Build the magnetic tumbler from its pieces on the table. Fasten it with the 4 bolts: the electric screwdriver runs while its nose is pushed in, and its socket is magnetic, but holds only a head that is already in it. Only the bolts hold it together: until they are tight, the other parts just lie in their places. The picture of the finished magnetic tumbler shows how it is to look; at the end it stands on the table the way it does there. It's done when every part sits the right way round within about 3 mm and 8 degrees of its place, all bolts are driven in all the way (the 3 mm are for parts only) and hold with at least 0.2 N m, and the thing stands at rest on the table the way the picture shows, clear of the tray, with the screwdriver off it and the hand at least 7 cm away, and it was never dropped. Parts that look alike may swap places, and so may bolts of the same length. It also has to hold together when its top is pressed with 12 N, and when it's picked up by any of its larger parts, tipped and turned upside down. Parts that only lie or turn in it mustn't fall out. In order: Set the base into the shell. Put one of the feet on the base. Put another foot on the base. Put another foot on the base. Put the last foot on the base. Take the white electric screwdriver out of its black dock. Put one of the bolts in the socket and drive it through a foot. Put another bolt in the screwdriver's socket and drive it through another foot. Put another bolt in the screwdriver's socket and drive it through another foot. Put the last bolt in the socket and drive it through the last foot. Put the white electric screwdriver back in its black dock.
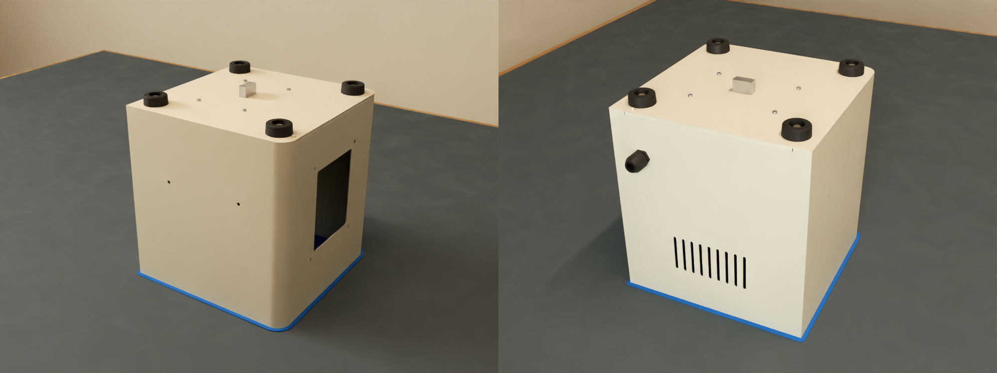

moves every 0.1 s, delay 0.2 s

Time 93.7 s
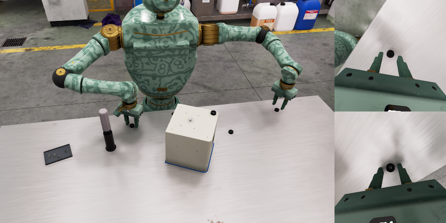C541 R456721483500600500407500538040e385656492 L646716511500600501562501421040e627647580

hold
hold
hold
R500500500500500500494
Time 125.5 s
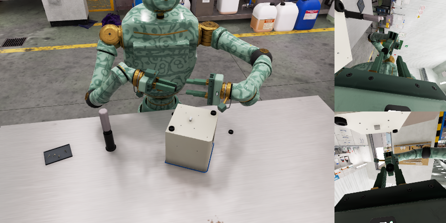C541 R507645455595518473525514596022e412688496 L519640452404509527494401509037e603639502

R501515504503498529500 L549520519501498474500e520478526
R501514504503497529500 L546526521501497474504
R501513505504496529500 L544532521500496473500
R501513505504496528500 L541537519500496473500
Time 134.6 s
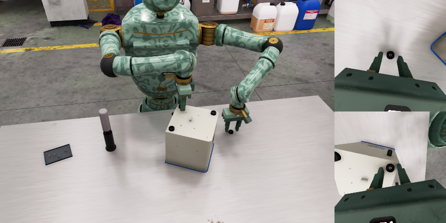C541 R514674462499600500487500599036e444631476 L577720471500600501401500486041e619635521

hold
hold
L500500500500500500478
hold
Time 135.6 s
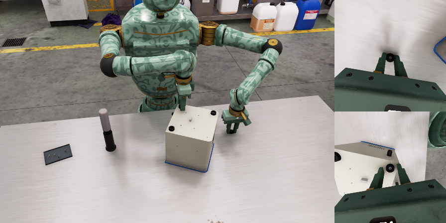C541 R514674462499600500487500599036e444631476 L577722471500600501401500486023e619637521

hold
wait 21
R500495501 L500494500
R498483500 L500482500500501500500
R490474499 L499468500500503500500
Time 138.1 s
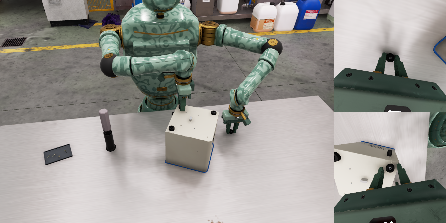C541 R514674462499600500487500599036e444630476 L577722471500600501401500486023e619636521

R473474499 L497456498500508500500
R457479498 L494449495500513500500
R450487497 L493448493500515500500
R449493497e452500501 L492448491501516500500e493474495
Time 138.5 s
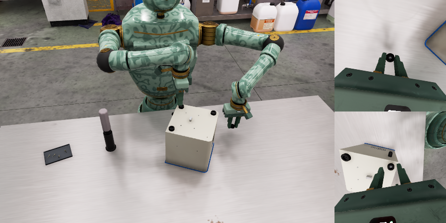C541 R509665462499600500487500599036e439625476 L576710470500600500400500492023e620632523

R449495498 L490449488501516499500
R449497498 L487451484500516499500
R449497497 L484453480500516500500
R449498496 L481456477500516500500
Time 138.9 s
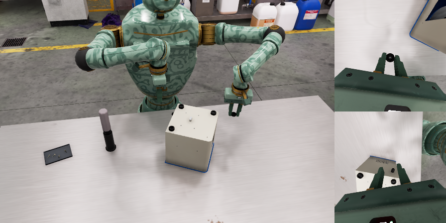C541 R488661461500600500487500599036e419624477 L573688466500600500401500515023e618621521

R449497496 L479460473500516500500
R449496497 L477464470500516500500
R449494497e462500521 L475469467500516500500
R451492497 L473475464499516500500
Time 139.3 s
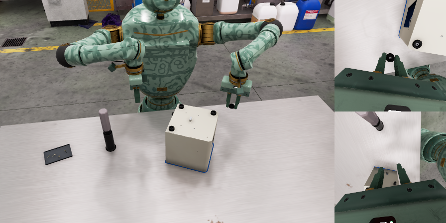C541 R466660459500600500487500599036e399623483 L565669456500600501408500539023e608611513

R455490497 L470483461499516500500
R463487498 L470492459499516500500
R477483498 L470502458499516500500
R489484499 L472513462499515500500
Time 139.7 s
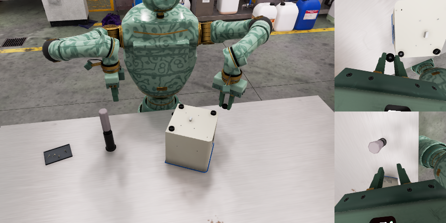C541 R445657458500600500486500599036e384622492 L553657440500600501420499560023e591605501

R496491500 L478525468499513500500
R499497501 L485531476498509500500
L493529486
L498521495499501500500
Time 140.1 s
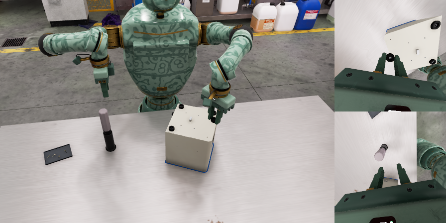C541 R438651458500600500487500599036e381618496 L541662424499600502435498576023e570610490

L501511500
hold
hold
hold
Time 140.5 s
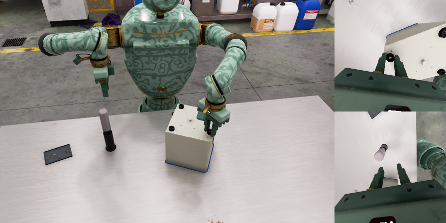C541 R438651458500600500487500599036e381618496 L539671421499600500438499579023e567616487

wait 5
L499500499
L497502499
L496503499
L495503498
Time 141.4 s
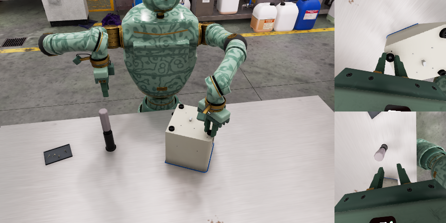C541 R438651458500600500487500599036e381618496 L538672420499600500438499578023e566616487

L496502498
L496502498
L497503499
L499504500
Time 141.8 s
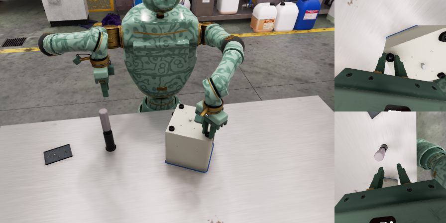C541 R438651458500600500487500599036e381618496 L536673419499600500438499578023e564618486

L500503501
L500503501
L500503500
L500503500
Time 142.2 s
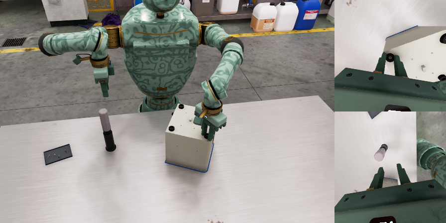C541 R438651458500600500487500599036e381618496 L536675419499600500438499578023e563618486

L500499500
hold
hold
hold
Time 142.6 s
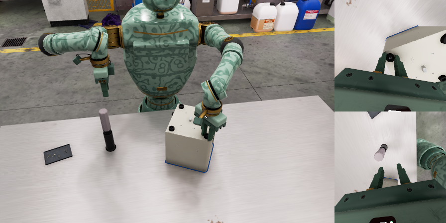C541 R438651458500600500487500599036e381618496 L536675419500600500438500578023e563619486

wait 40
L500500501500500500514
L500500501500500500513
hold
hold
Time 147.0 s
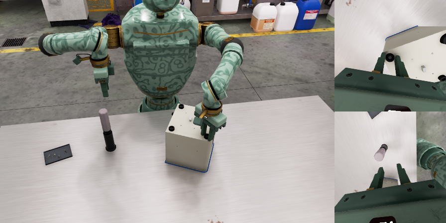C541 R438651458500600500487500599036e381618496 L536675419499600500438500578037e563619486

hold
L501490502
L502479504
L507475515
L513476530
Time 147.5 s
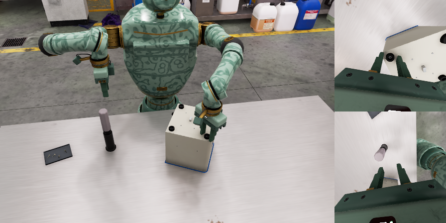C541 R438651458500600500487500599036e381618496 L536674419499600500438499578036e564618486

L518481539
L519487543
L520491545
L521492545
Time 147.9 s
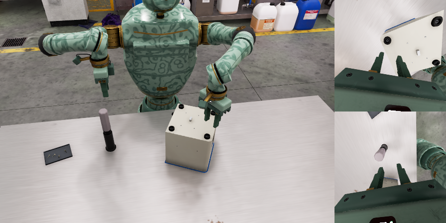C541 R438651458500600500487500599036e381618496 L541664430500600500438500578036e577609493

L521492546
L521492547
L520490543
L517487538
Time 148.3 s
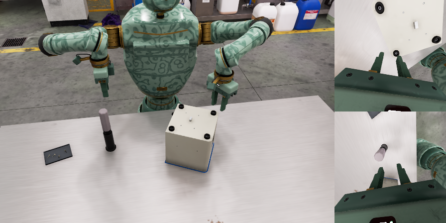C541 R438651458500600500487500599036e381618496 L550661449500600499438500578036e596605505

L512484529
L508483518501500499500
L504487509
hold
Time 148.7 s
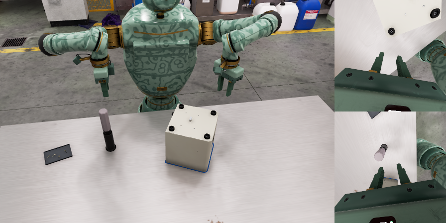C541 R438651458500600500487500599036e381618496 L558655464499600499438500578036e607604517

hold
L500500501
hold
hold
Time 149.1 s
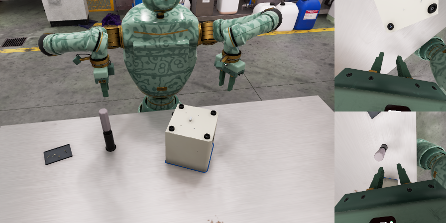C541 R438651458500600500487500599036e381618496 L559652466500600500438500579036e608602519

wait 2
B501497500
B505488500
B510476500
B514466499
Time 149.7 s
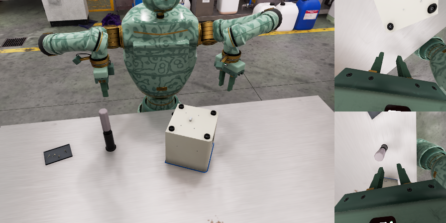C541 R437651457499600500487500599036e379618495 L557652466500600500438500578036e606602518

B517459499
B519455499
B520454499
B519456500
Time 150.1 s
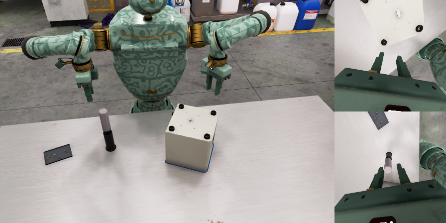C541 R422651450499600500487500599036e367618490 L542652458500600500438500579036e594602512

B516462500
B512471499
B508481499
hold
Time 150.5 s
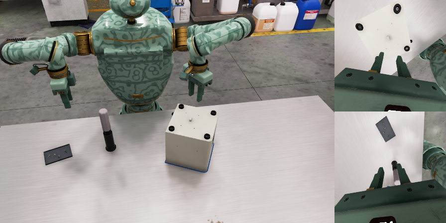C541 R404651441500600500487500599036e349618481 L525652449501600500438500579036e576602502

hold
hold
hold
hold
